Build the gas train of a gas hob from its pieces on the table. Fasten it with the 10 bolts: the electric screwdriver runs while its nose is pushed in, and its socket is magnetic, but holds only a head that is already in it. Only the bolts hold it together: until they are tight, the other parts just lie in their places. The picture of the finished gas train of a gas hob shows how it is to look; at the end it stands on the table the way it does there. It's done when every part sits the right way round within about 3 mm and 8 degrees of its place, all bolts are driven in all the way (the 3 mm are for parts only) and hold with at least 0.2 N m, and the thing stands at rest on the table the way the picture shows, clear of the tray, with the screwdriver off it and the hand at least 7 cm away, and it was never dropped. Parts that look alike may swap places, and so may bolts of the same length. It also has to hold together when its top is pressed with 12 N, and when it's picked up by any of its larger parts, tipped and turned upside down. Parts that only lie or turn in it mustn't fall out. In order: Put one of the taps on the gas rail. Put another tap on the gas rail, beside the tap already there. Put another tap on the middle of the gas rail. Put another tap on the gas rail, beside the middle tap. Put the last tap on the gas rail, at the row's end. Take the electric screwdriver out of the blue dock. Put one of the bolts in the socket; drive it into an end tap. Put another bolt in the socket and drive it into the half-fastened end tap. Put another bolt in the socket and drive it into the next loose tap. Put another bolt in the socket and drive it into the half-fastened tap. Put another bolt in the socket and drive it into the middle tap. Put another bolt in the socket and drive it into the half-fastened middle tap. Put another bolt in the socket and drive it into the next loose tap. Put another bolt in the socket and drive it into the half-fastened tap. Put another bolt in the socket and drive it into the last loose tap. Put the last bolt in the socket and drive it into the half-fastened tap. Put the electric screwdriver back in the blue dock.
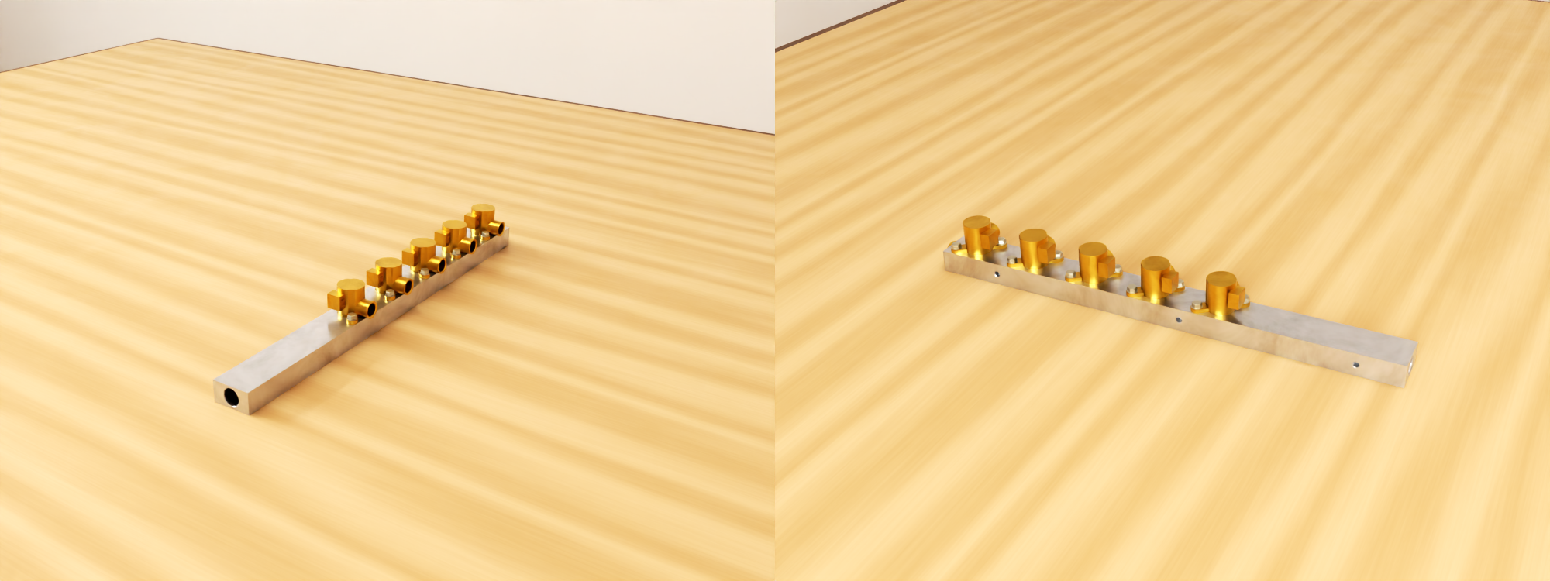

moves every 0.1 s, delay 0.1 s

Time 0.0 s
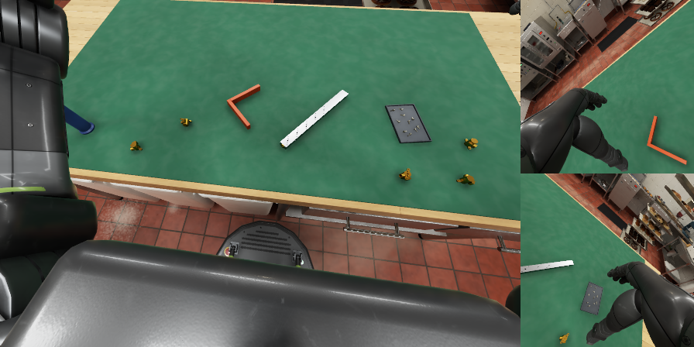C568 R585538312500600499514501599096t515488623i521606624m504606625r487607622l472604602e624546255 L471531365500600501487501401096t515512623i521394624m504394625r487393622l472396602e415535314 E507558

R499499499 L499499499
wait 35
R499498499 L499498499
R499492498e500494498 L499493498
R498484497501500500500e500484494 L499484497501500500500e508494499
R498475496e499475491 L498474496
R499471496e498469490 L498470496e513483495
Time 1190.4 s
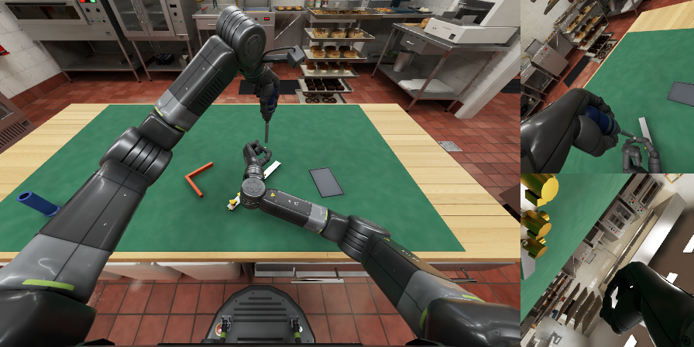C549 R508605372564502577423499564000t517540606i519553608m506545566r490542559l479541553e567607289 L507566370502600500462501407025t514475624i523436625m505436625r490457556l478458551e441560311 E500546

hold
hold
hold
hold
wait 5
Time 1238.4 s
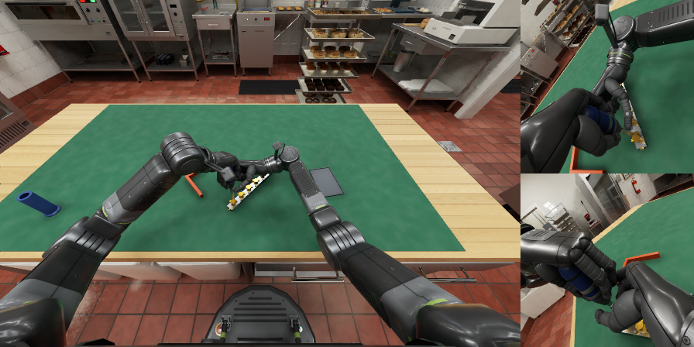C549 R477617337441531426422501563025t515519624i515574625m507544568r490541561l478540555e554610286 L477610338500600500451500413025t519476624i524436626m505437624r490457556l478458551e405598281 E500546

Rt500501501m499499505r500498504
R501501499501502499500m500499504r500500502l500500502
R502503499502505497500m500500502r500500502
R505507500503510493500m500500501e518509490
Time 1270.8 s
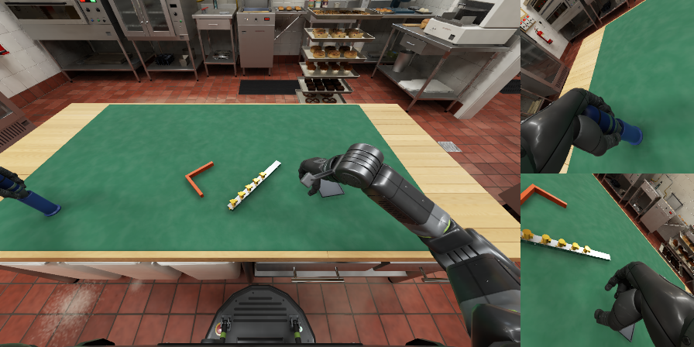C549 R540612333500600500465501594023t515520625i515574626m506543574r490541566l479539559e612595275 L308612326501600502551501414025t519476625i523436626m506437624r490457556l478458551e371571248 E500546

hold
L502499499
Lt501466487m500515493
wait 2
L502500499t500478494i499512497m500509496
Lt500496499i500502499m500502499
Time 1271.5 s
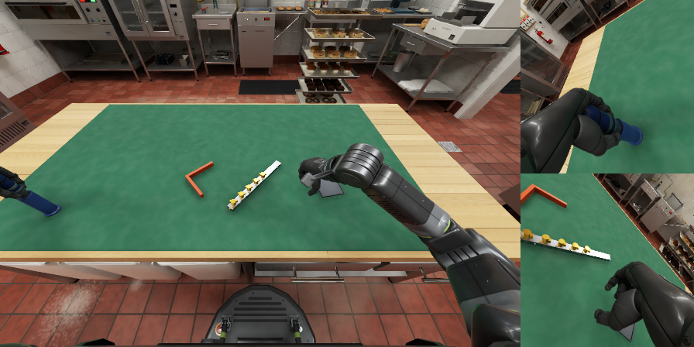C549 R540612333500600500465501594023t515520625i515574626m506543574r490541566l479539559e612595275 L308612326501600502551501414025t519476625i522435626m506437624r490457556l478458551e371571248 E500546

Lt500501500i500499500m500499500
Lt500502500i499499500m500499500
Lt500502500i499499500m500499500
L502498499t500502500i499498500m500499500
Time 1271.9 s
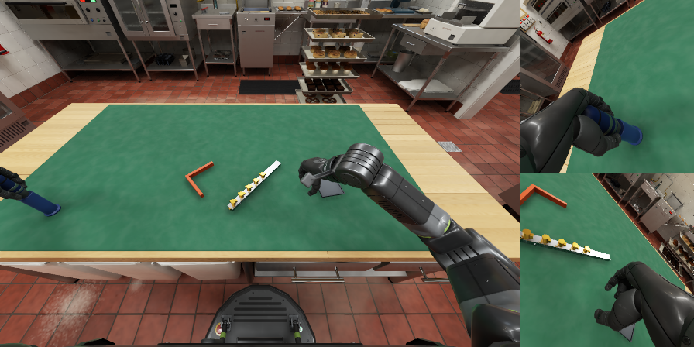C549 R540612333500600500465501594023t515520625i515574626m506543574r490541566l479539559e612595275 L308612326501600502551501414029t519478625i523433626m506434625r490457556l478458551e371571248 E500546

Lt500504500i500495500m500495500r500501501l500501501
Lt498505500i501491499m500490500r500503503
Lt497503500i501493499m500489500r500502506l501502505
Li501497499m500495500r500501504l500501504
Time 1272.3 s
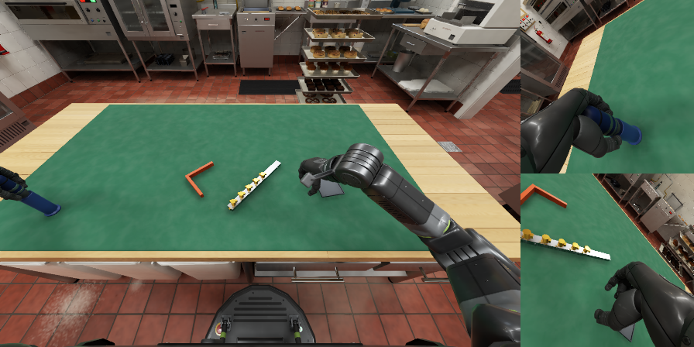C549 R540612333500600500465501594023t515520625i515574626m506543574r490541566l479539559e612595275 L308612326501600501551501414038t518481625i522428626m506429625r490459557l478459551e371571248 E500546

Li501500500r500500503l500501503
Lm500502500r500500502l501502503
Lt499504499i501495500m500497500r500500502l501501503
Lt499506499i500493500m500494500r500500502
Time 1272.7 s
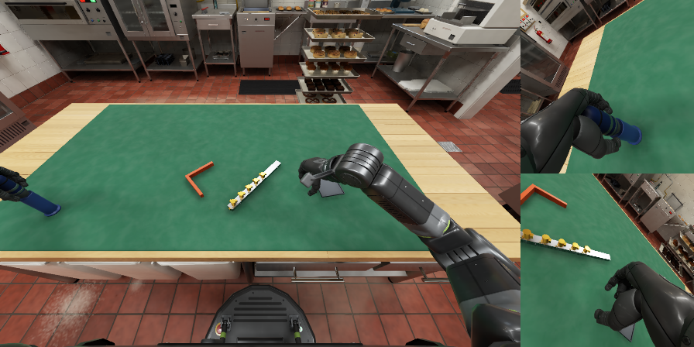C549 R540612333500600500465501594023t515520625i515574626m506543574r490541566l479539559e612595276 L308612326501600501551501414044t516483625i524424625m506424625r490460562l479462557e371571248 E500546

Lt499505500r500500502
Lr500500502l500500501
Lr500500502l500500501
hold
Lt500504500i500496500m500496500
L501497499t500505500i500495500m500495500
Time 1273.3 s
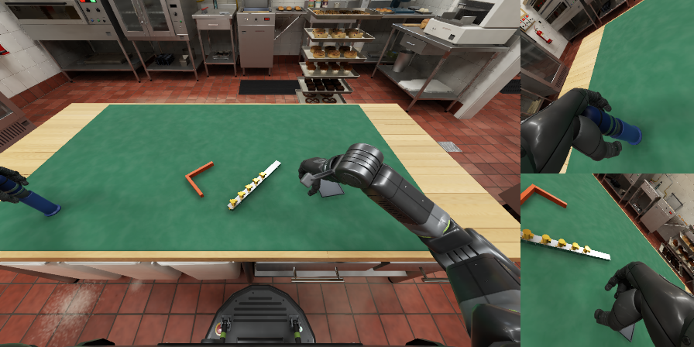C549 R540612333500600500465501594023t515520625i515574626m506543574r490541566l479539559e612595276 L308612326501600501551501414056t515489625i524418625m506418625r490460566l479461559e371571248 E500546

L500493499i500497500
L499487499i500498500
L499481499
L500473498
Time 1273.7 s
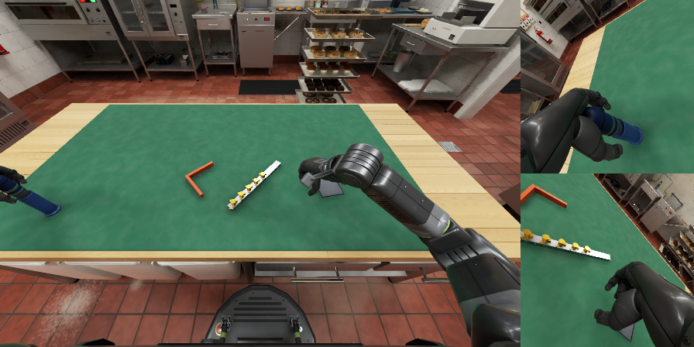C549 R540612333500600500465501594023t515520625i515574626m506543574r490541566l479539559e612595276 L308610326501600501551501414065t515493625i524414625m506413625r490460566l479461559e371571248 E500546

L500467498
L500463498
L501462498
L502460494
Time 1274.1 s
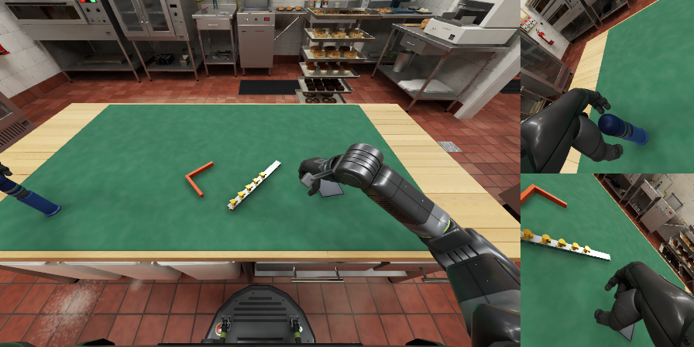C549 R540612333500600500465501594023t515520625i515574626m506543574r490541566l479539559e612595276 L307597326501600502551501414066t515493625i524413625m506413625r490460566l479461559e370565249 E500546

L502463490
L503467487
L503474486
L503480486
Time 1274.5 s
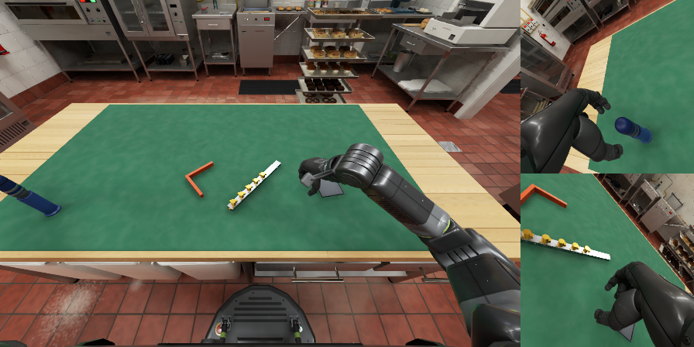C549 R540612333500600500465501594023t515520625i515574626m506543574r490541566l479539559e612595275 L308584323501600501551501414066t515493625i524413625m506413625r490460566l479461559e369561248 E500546

L503488490
L503494495
hold
hold
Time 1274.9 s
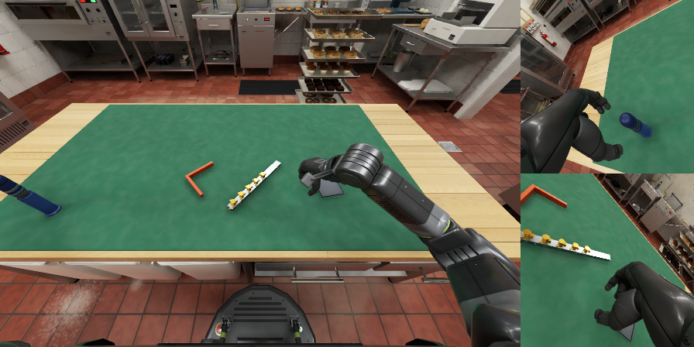C549 R540612333500600500465501594023t515520625i515574626m506543574r490541566l479539559e612595276 L308579319501600501551501414066t515493625i524413625m506413625r490460566l479461559e367559244 E500546

hold
hold
hold
hold
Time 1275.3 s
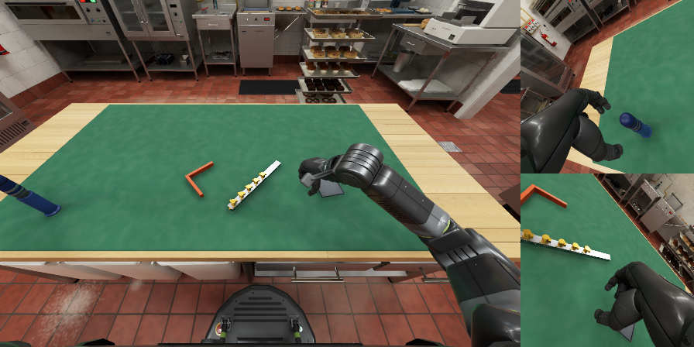C549 R540612333500600500465501594023t515520625i515574626m506543574r490541566l479539559e612595276 L308579319501600501551501414066t515493625i524413625m506413625r490460566l479461559e368559244 E500546

hold
hold
hold
hold
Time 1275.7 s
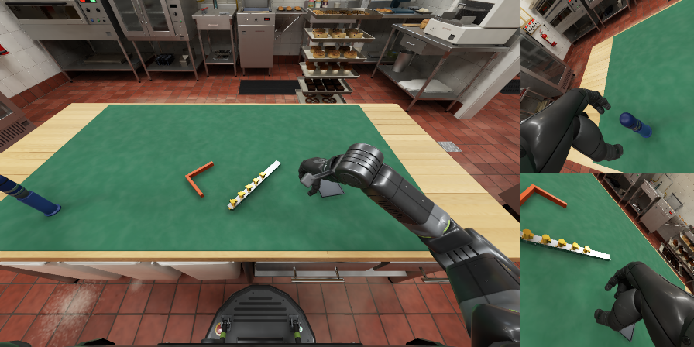C549 R540612333500600500465501594023t515520625i515574626m506543574r490541566l479539559e612595276 L308579319501600501551501414066t515493625i524413625m506413625r490460566l479461559e368559244 E500546

done
